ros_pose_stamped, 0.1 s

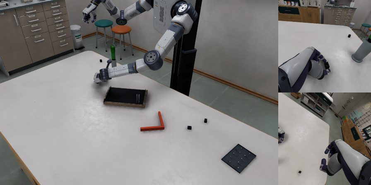R 549 -300 340, 0 0 -100, 99 17 0, 9, tips 17 30 106, 18 65 108, 6 44 74, -10 40 66, -21 39 59. L 558 -12 14, -45 -44 -78, -71 71 1, 15, tips 16 -25 124, 15 -66 125, 7 -45 63, -10 -43 56, -22 -42 51. Base. Camera 840 1300 856, -32 -74 -59, -92 39 0
right_pose: {position: {x: 0.5491, y: -0.2999, z: 0.3401}, orientation: {x: 0.644, y: 0.765, z: -0.001, w: 0.001}}
right_gripper: {position: 0.0093}
right_thumb: {thumb_x: 0.0171, thumb_y: 0.0299, thumb_z: 0.1063}
right_index: {index_x: 0.0175, index_y: 0.0646, index_z: 0.1078}
right_middle: {middle_x: 0.0062, middle_y: 0.0437, middle_z: 0.0738}
right_ring: {ring_x: -0.0097, ring_y: 0.0401, ring_z: 0.0656}
right_little: {little_x: -0.0210, little_y: 0.0392, little_z: 0.0593}
left_pose: {position: {x: 0.5579, y: -0.0123, z: 0.0139}, orientation: {x: 0.361, y: -0.871, z: 0.125, w: 0.308}}
left_gripper: {position: 0.0152}
left_thumb: {thumb_x: 0.0156, thumb_y: -0.0253, thumb_z: 0.1240}
left_index: {index_x: 0.0153, index_y: -0.0661, index_z: 0.1251}
left_middle: {middle_x: 0.0068, middle_y: -0.0450, middle_z: 0.0628}
left_ring: {ring_x: -0.0099, ring_y: -0.0428, ring_z: 0.0560}
left_little: {little_x: -0.0218, little_y: -0.0419, little_z: 0.0508}
base: {forward: 0.0000, left: 0.0000, turn_left: 0.000}

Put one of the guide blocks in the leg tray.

right_gripper: {position: 0.0095}
right_thumb: {thumb_x: 0.0170, thumb_y: 0.0299, thumb_z: 0.1063}
right_index: {index_x: 0.0178, index_y: 0.0650, index_z: 0.1076}
right_middle: {middle_x: 0.0062, middle_y: 0.0439, middle_z: 0.0741}
right_ring: {ring_x: -0.0098, ring_y: 0.0408, ring_z: 0.0653}
right_little: {little_x: -0.0212, little_y: 0.0386, little_z: 0.0593}
left_pose: {position: {x: 0.5581, y: -0.0118, z: 0.0164}, orientation: {x: 0.361, y: -0.871, z: 0.125, w: 0.308}}
left_gripper: {position: 0.0156}
left_thumb: {thumb_x: 0.0157, thumb_y: -0.0248, thumb_z: 0.1241}
left_index: {index_x: 0.0153, index_y: -0.0658, index_z: 0.1251}
left_middle: {middle_x: 0.0068, middle_y: -0.0451, middle_z: 0.0629}
left_ring: {ring_x: -0.0100, ring_y: -0.0426, ring_z: 0.0561}
left_little: {little_x: -0.0215, little_y: -0.0419, little_z: 0.0508}
base: {forward: -0.0001, left: 0.0001, turn_left: 0.000}
